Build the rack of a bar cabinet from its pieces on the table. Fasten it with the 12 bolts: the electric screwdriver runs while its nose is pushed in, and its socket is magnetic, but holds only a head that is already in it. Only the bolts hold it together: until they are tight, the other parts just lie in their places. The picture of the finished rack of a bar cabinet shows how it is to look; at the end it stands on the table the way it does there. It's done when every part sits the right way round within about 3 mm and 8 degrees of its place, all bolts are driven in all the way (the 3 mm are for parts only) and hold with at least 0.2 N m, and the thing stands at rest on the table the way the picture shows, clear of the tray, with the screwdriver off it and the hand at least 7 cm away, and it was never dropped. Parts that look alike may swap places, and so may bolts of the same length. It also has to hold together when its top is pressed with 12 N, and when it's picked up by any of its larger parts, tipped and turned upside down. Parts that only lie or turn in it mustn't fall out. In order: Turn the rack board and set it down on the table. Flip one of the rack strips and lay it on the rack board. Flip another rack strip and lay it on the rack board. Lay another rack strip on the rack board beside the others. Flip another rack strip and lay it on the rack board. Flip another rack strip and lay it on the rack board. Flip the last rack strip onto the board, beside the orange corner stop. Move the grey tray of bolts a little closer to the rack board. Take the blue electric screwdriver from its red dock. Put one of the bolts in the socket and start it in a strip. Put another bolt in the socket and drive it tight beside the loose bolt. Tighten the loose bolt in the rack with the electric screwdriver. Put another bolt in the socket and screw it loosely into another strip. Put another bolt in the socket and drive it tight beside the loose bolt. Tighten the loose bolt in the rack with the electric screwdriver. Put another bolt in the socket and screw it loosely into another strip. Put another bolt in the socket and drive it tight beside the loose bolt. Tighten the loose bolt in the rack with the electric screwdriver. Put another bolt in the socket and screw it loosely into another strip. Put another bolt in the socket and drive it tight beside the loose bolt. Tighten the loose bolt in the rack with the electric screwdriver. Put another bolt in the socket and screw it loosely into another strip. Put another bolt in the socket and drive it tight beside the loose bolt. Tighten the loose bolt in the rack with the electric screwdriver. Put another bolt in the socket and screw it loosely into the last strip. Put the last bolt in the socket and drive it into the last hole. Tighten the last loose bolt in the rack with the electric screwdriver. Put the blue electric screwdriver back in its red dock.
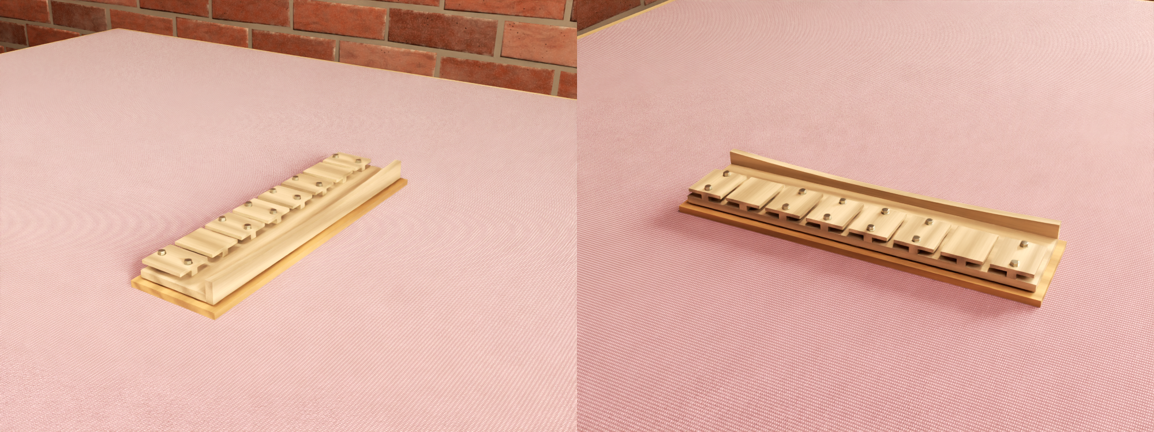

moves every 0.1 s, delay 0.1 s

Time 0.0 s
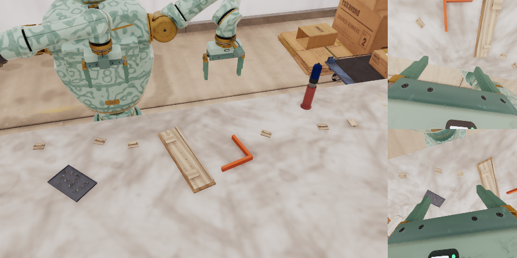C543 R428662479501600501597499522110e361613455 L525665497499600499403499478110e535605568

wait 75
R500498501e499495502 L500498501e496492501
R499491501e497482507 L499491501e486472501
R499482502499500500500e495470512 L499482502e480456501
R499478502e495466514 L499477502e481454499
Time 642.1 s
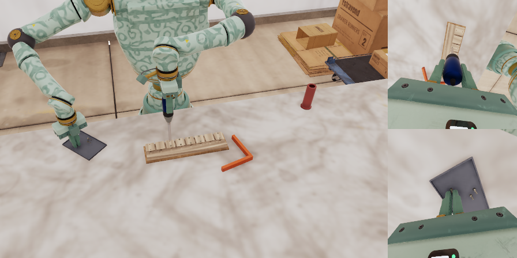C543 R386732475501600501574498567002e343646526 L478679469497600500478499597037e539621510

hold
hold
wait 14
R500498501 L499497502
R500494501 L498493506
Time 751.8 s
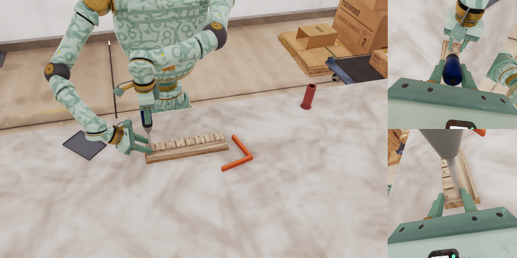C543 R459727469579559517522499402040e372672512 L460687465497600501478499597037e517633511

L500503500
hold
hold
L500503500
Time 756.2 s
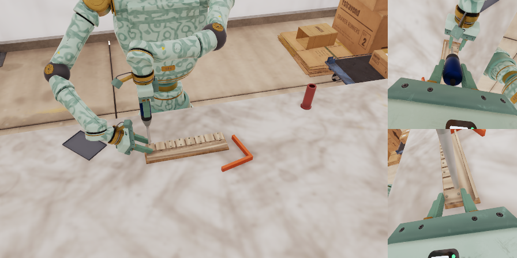C543 R459727469579559517522499402040e372671512 L460680465497600501478499597037e516633511

R500500500
hold
L500498501
hold
hold
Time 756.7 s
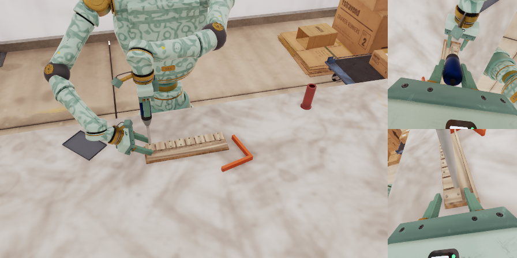C543 R459727469579559517522500402054e372671512 L460679465497600501478499597037e516633511

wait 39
R499498501 L500496501
R496493500 L500487500
R493489500 L503477502
R491489499 L515470508
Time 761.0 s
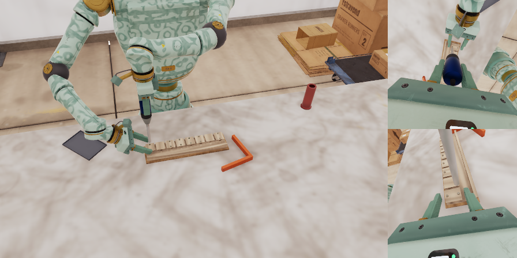C543 R458725469579559517521500402054e371671512 L460676465497600501478498597037e516632510

R488489498 L529470514
R483485497 L540480519
R478482496 L546490521
R476481495 L548494522
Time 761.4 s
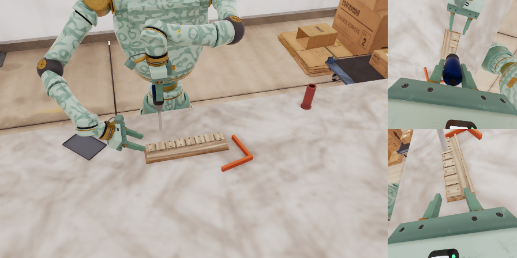C543 R451719467579559517521500402054e366667513 L473666471497600500478499597037e531627509

R477481495 L548495523
R479481495 L547496522
R478481495 L547496521e546500517
R477481495 L547496521
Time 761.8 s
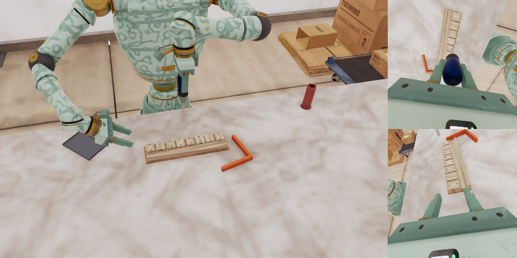C543 R441711465579559517521499402054e360662514 L493664480497600500478499597037e554625514

R477481496 L547496522
R479482496 L547495523
R484486497 L547495522e539500529
R489490498 L548495522
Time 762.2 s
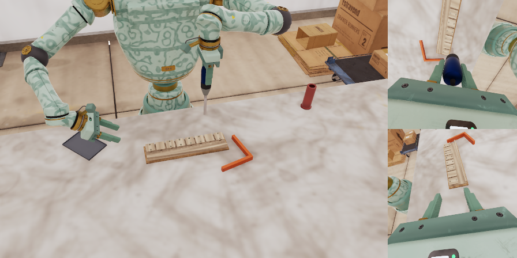C543 R432704463579559517521499402054e355656515 L514663489497600500478499597037e573625524

R494494499 L547495522
R497497500 L549495521
L548496521
L548496521e527503541
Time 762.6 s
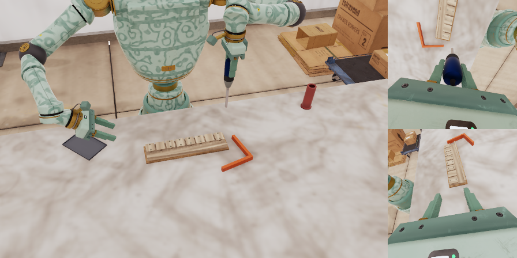C543 R430702462579559517521500402054e354654515 L534661498496600500478499597037e588625539

L548496520
L548496519
L547496520
L546496520
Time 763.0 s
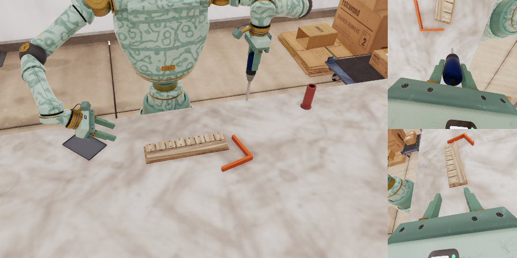C543 R430702462579559517522500402054e354654515 L555660506496600500478499597037e599626557

L546495522
L546496522
L548496521
L548495521
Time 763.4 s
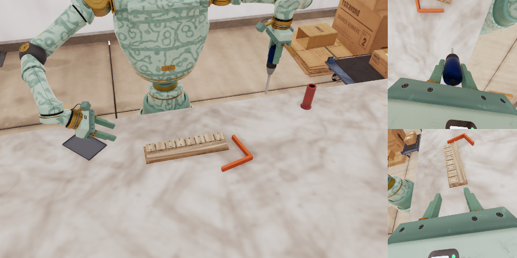C543 R430702462579559517522500402054e354654515 L572659514496600500478499598037e604625576

L548494521
L548495521
L548496521
L547496521
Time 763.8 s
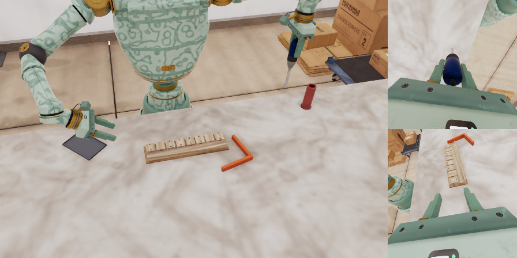C543 R430702462579559517522500402054e354654515 L595657524496600500478499598037e605622591

L546495521
L546496521
L545498520
L538502517
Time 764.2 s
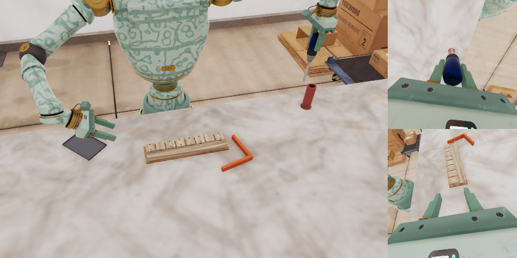C543 R430702462579559517522500402054e354654515 L613656532496600500478499598037e604620601

L528506513
L515509507500500499500
L504509503
L500505501
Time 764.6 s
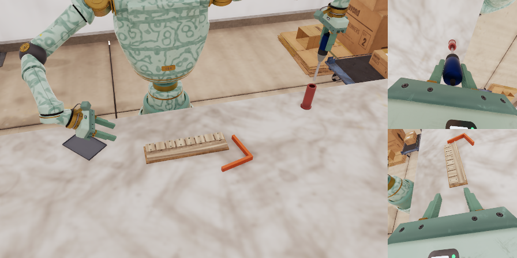C543 R430702462579559517522500402054e354654515 L626660537497600500478499598037e603619604

hold
hold
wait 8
L499501500
L498505500
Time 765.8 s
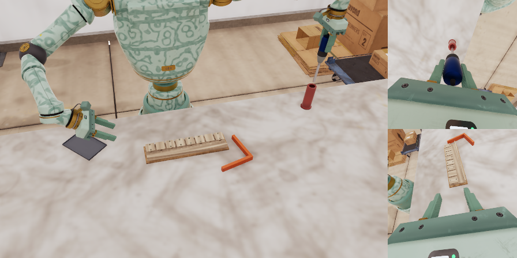C543 R430702462579559517522500402054e354654515 L626661537497600500478499598037e603619604

L498511501
L499517501
L500522501
L500526500
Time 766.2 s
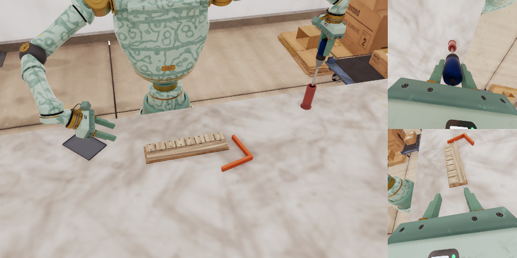C543 R430702462579559517522500402054e354654515 L625665537497600500478499597037e603619605

L499528500
L499528501
L499526501
L499524502
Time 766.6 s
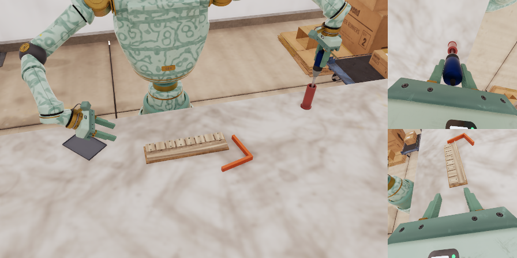C543 R430702462579559517522500402054e354654515 L625679537497600500478499598037e603619605

L500520502
L500515501
L499508501
hold
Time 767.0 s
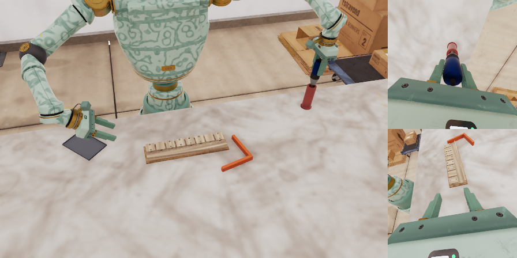C543 R430702462579559517522500402054e354654515 L625688537497600500478499597037e603620605

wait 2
L500498500
L500499500
L500501500
L500503500
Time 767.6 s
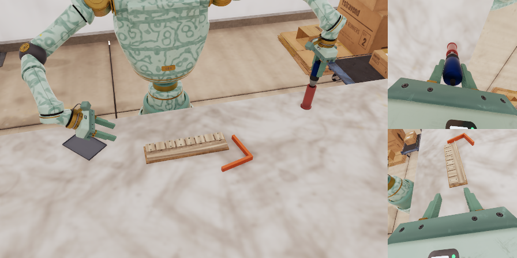C543 R430702462579559517522500402054e354654515 L625689537497600500478499597037e603620605

L499504500
L499503500
L499502500
L500502500
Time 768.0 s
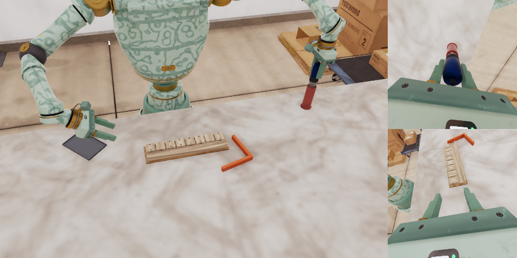C543 R430702462579559517522500402054e354654515 L625691537497600500478499597037e603620604

L500502501
L500501501
hold
hold
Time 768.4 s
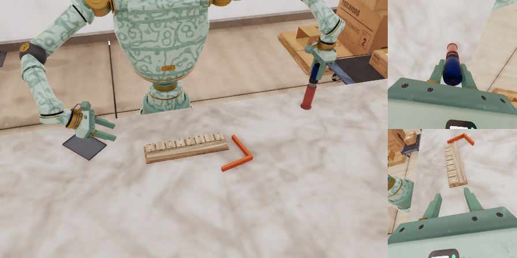C543 R430702462579559517522500402054e354654515 L625692537497600500478499597037e603621604

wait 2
L500499501500500500533
L500500500
hold
L499500500
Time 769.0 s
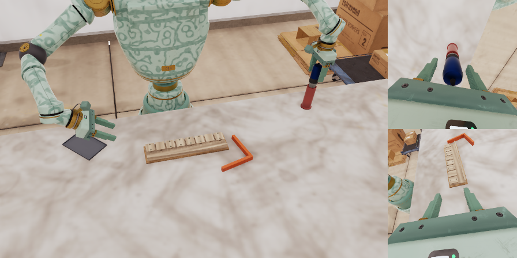C543 R430702462579559517522500402054e354654515 L625692537497600500478499597069e603621604

hold
L500496501
L501491501
L500482501
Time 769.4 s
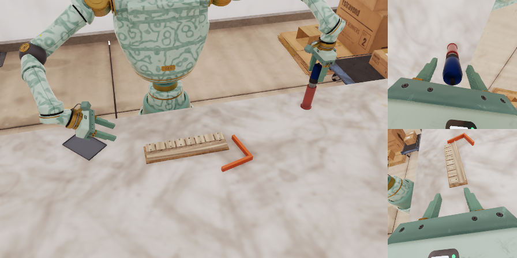C543 R430702462579559517522500402054e354654515 L625691537497600500478499597070e603620604

L499474500
L500467500
L499464500
L499469500e500502501
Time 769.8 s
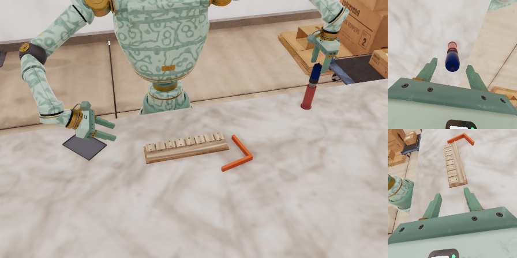C543 R430702462579559517522500402054e354654515 L625680537497600500478499597070e603619606

L500476500
L501486500
L501494500
L500499500
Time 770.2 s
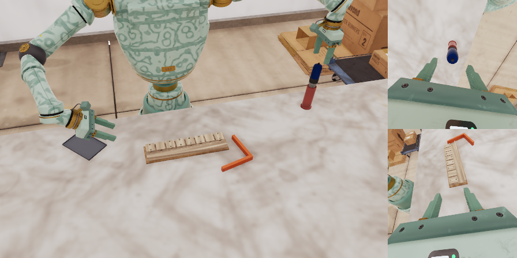C543 R430702462579559517521500402054e353655515 L625671537497600500478499598070e603619606

hold
hold
hold
hold
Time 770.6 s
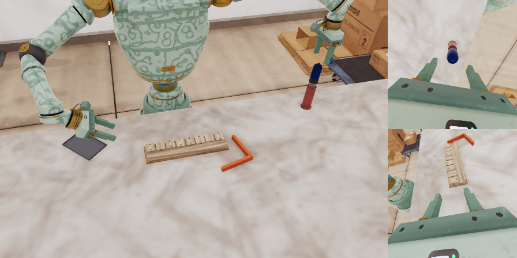C543 R430702462579559517522500402054e353655515 L625671537497600500478499598070e603619605

hold
hold
hold
hold
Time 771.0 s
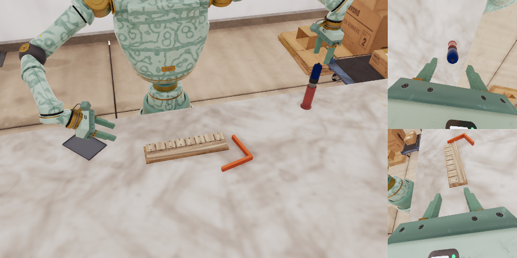C543 R430702462579559517522500402054e353655515 L625671537497600500478499598070e603619605

done
